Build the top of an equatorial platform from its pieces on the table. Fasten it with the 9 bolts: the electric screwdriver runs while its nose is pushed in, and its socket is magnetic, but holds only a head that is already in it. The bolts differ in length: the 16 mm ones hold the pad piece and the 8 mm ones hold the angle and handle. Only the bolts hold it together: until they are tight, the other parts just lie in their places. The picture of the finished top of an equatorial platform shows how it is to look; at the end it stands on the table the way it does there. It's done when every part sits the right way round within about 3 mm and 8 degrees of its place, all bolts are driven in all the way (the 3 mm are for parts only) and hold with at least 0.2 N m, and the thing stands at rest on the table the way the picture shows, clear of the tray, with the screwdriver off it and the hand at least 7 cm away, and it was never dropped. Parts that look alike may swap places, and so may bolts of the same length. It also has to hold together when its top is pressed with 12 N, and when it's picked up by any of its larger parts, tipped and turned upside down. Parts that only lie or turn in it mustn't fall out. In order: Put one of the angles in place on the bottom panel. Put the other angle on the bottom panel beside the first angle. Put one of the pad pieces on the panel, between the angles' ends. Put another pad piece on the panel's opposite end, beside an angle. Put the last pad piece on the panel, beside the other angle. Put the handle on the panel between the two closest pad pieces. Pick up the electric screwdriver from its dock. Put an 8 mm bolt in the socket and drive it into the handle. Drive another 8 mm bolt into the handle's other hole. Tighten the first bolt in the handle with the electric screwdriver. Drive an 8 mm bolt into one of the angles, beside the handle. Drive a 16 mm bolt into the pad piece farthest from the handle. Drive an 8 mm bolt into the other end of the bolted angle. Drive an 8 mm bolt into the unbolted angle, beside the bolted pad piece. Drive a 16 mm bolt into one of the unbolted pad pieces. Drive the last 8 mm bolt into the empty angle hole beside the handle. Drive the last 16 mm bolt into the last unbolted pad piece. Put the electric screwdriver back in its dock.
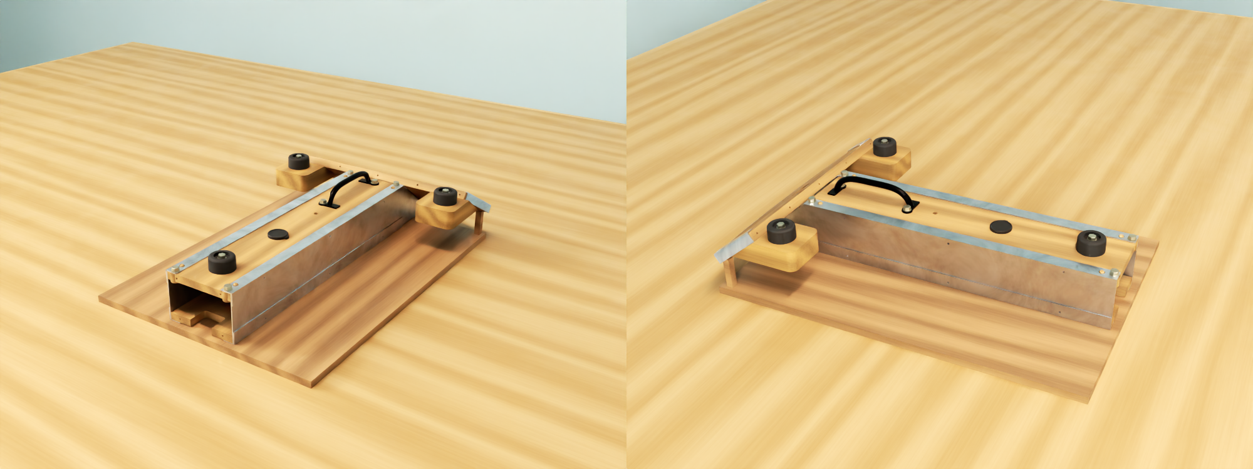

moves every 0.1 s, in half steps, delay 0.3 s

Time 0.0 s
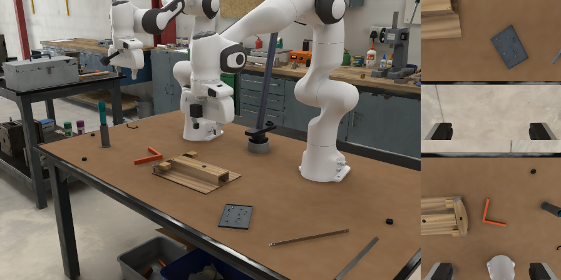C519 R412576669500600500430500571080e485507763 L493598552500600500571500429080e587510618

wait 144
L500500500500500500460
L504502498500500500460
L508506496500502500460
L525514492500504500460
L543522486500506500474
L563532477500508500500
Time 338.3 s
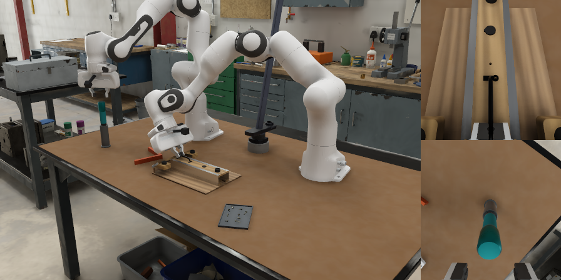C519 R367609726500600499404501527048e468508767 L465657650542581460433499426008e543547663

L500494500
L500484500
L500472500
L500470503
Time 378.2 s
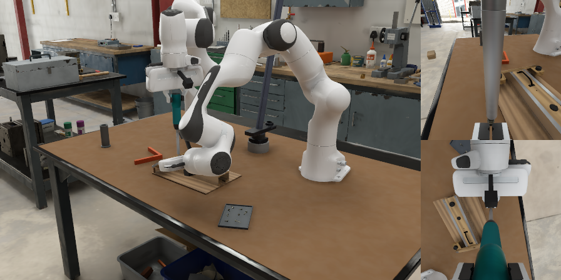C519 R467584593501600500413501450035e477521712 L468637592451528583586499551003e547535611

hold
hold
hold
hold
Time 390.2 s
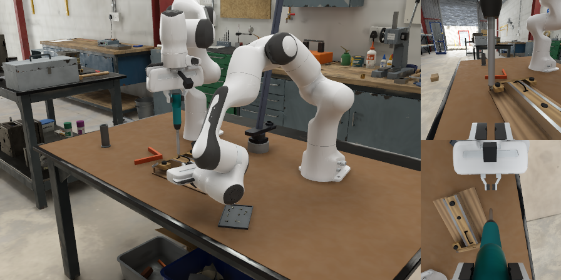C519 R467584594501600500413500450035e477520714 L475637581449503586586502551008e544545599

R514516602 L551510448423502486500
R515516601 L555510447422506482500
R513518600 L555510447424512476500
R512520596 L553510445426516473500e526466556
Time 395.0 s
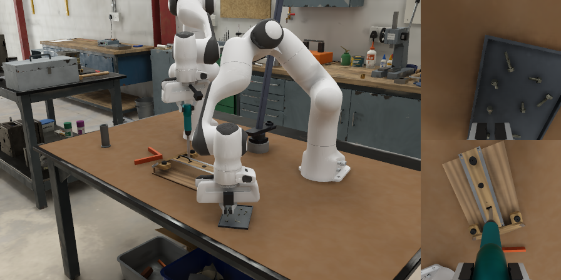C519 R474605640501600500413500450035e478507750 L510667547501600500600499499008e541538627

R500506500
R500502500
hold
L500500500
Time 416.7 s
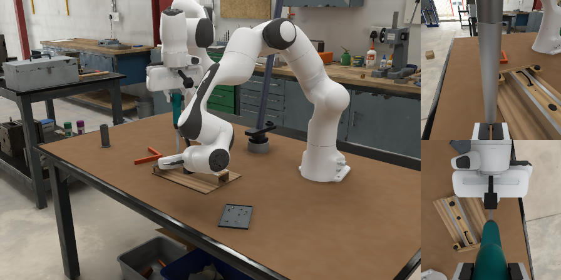C519 R467583593500600500413500450035e476521713 L468636593453530583587500549003e547534613

L499498502503500503500
L499498502512500507500
L499498502519500511500
L499498502524500512500
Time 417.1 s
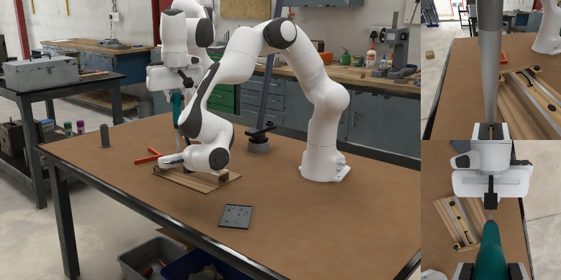C519 R467583593500600500413500450035e476521713 L468635593453530583587500549003e547534613

L497498503524500515500e482530477
L499498502524500515500
L500498500523500514500
L500498500515500507500
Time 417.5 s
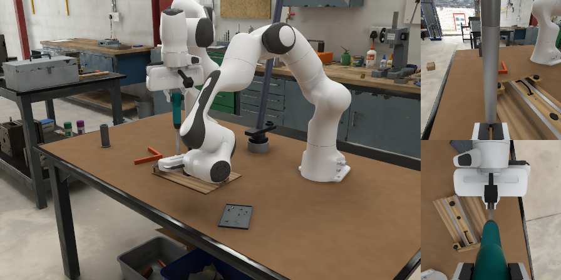C519 R467583593500600500413500450035e476521713 L468635593451514586587500549003e545538609

L500498500506500502500
hold
hold
L500498500
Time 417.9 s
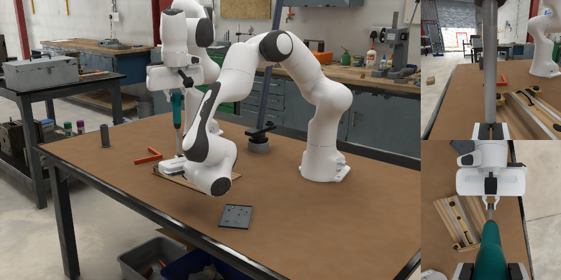C519 R468583593500600500413500450035e476521713 L467635594451499587587500549003e543543604

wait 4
L500498500500500500490
hold
hold
L500496500
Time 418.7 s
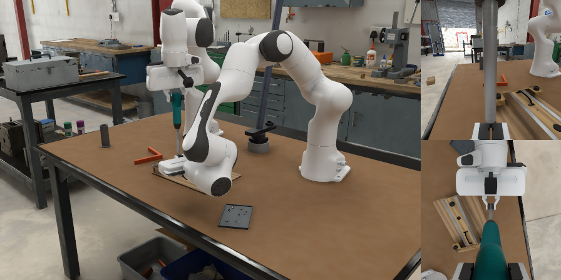C519 R468583593500600500413500450035e476521713 L467635594451500587587500549003e543543604

L500494500
L498490499
L498490499
L498490499
hold
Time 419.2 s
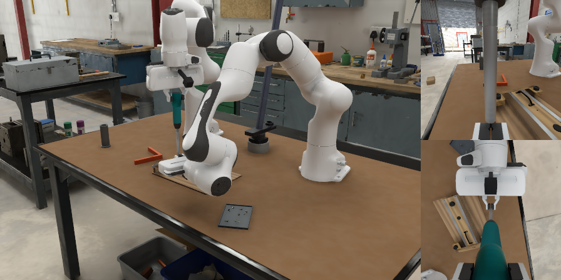C519 R468583593500600500413500450035e476521713 L467634594451500587587500549002e543543605

hold
hold
L500502500
L502506501
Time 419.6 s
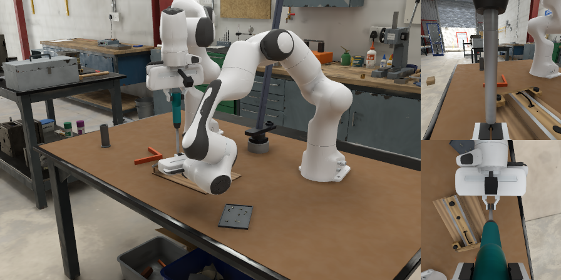C519 R467582593500600500413500450035e476521713 L467633593451500587587500549002e543542605

L502506501
hold
L500500500
L500500500
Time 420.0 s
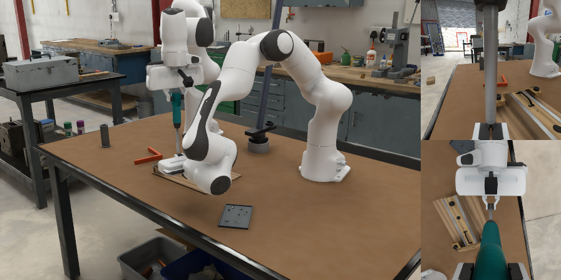C519 R467583593500600500413500450035e476521713 L467634594451500587587500549001e543543604

hold
hold
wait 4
L500500500500500500515
L500500500500500500508
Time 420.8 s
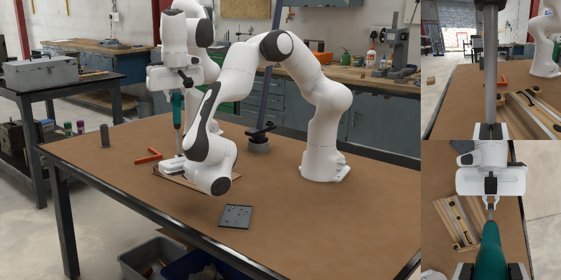C519 R467583593500600500413500450035e476521713 L467635594451500587587500549001e543543604

L500502500
L501502496
L505502491
L514506477
L522508464
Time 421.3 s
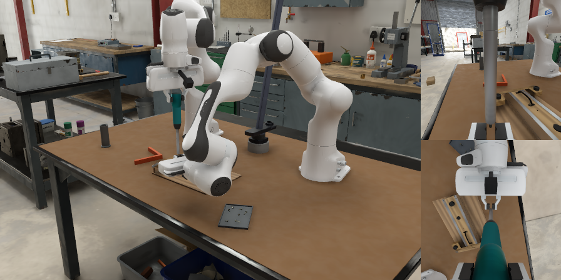C519 R468584593500600500413500450035e476521713 L467635593451500587587500549009e543543604

L528508451
L527506449e499516479
L519504464
L509502486
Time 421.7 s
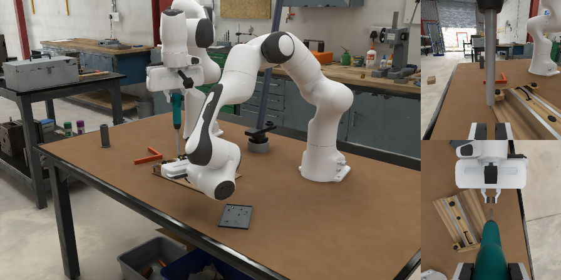C519 R467583593500600500413500450035e476521713 L471636586451500587587501549009e543545600

R500498500 L503500497
hold
hold
hold
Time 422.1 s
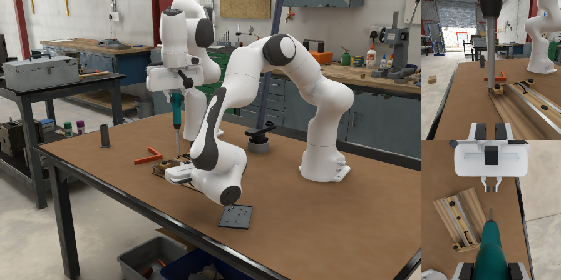C519 R467583593500600500413500450035e476521713 L474636582451500587587500549009e543547599

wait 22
R499498504 L501500498497500500500
R499500510 L505502497494498498500
R500502526 L513502490483498496500
R497504547 L524506484468496492500
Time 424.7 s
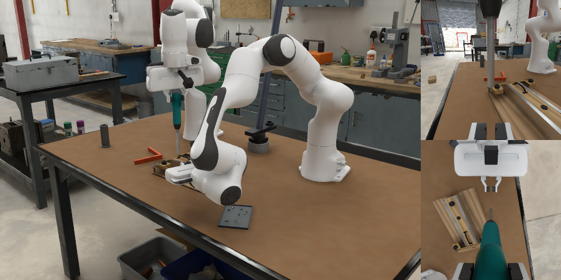C519 R467583593500600500413500450035e476521713 L474637582451500587587500549009e543547598

R494508570 L536506475453494487500
R491512589 L547512469440494481500
R491514599 L555510462434496476500e539430566
R488512602 L556510461431498474500
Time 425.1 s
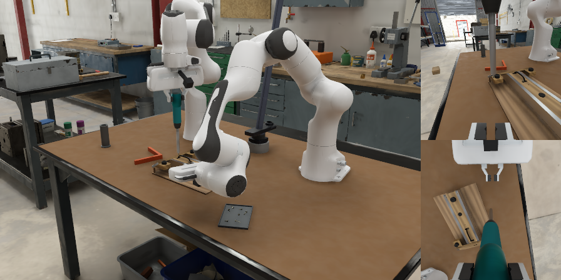C519 R467585600500600500413500450035e476518718 L478638579449516584586505551009e545542601

R490512603 L559510460429500470500
R490512606 L559510460430502465500
R493514606501500498500 L560510459433504462500e538462558
R492516603 L561510457437506460500
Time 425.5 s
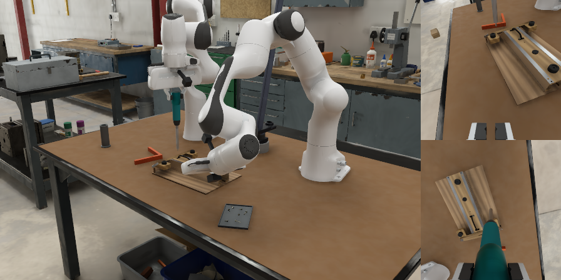C519 R465588621500600499413500450035e477510736 L489640571453560565586515549009e553528613

R494518594e496498583 L559510458441506459500
R496520580 L556514461445506460500
R498528558 L546522470454506464500
R499534536 L532532477466506472500
